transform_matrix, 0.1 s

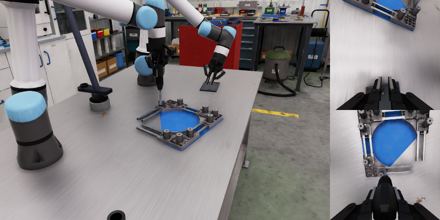R 308 71 962, 0 1 -100, -34 -94 -1, 34. L 465 384 828, -23 -43 -87, -97 2 25, 13. Camera 791 -895 1283, -39 81 -43, 91 41 -4
right matrix: 0.940 -0.341 -0.003 0.308 -0.341 -0.940 0.008 0.071 -0.006 -0.007 -1.000 0.962; gripper: 0.034
left matrix: 0.084 -0.969 -0.233 0.465 -0.903 0.025 -0.429 0.384 0.421 0.246 -0.873 0.828; gripper: 0.013

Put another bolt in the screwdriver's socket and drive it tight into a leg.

right matrix: 0.940 -0.342 -0.002 0.308 -0.342 -0.940 0.008 0.071 -0.005 -0.007 -1.000 0.964; gripper: 0.025
left matrix: -0.143 -0.976 -0.166 0.457 -0.896 0.199 -0.397 0.394 0.420 0.092 -0.903 0.826; gripper: 0.010
